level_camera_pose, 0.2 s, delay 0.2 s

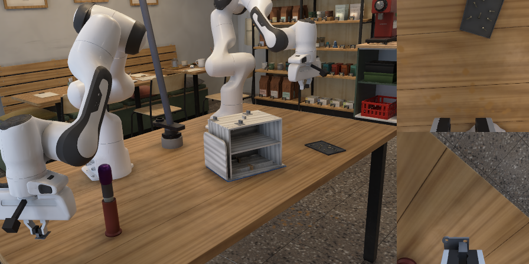R -427 487 832, 0 100 0, -99 0 12, 7. L 459 335 1687, 0 100 0, -76 0 -65, 24. Camera 1343, -2 30 96, 100 6 0
R393622458500600500401500512007 L615584672500600500424500435024

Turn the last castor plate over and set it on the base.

R406601467500600500401500487000
